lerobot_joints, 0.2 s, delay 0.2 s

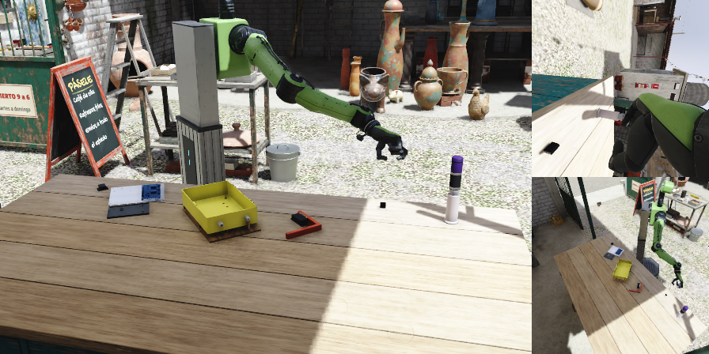R joints -16 67 70 -56 35, 296 -780 921, -46 -68 -57, 82 -57 2, 17, tips 17 24 107, 17 70 107, 6 43 74, -10 40 66. Torso joints 757. Base. Camera -992 -2152 1590, 46 81 -37, 87 -50 -3
{"j1.pos": -16.1, "j2.pos": 66.5, "j3.pos": 70.3, "j4.pos": -56.5, "j5.pos": 34.6, "grip.pos": 18, "thumb_x.pos": 16.7, "thumb_y.pos": 23.9, "thumb_z.pos": 106.6, "index_x.pos": 16.9, "index_y.pos": 69.6, "index_z.pos": 107.4, "middle_x.pos": 6.3, "middle_y.pos": 43.1, "middle_z.pos": 74.0, "ring_x.pos": -10.0, "ring_y.pos": 40.2, "ring_z.pos": 65.9, "t1.pos": 756.8, "forward.pos": 0.0, "left.pos": 0.0, "turn_left.pos": 0.0}

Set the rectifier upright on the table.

{"j1.pos": -25.5, "j2.pos": 69.4, "j3.pos": 68.3, "j4.pos": -55.9, "j5.pos": 45.2, "grip.pos": 18, "thumb_x.pos": 17.2, "thumb_y.pos": 23.7, "thumb_z.pos": 106.3, "index_x.pos": 16.5, "index_y.pos": 69.6, "index_z.pos": 107.4, "middle_x.pos": 6.3, "middle_y.pos": 43.1, "middle_z.pos": 74.1, "ring_x.pos": -10.0, "ring_y.pos": 40.2, "ring_z.pos": 66.0, "t1.pos": 756.8, "forward.pos": 0.0, "left.pos": 0.0, "turn_left.pos": 2.0}
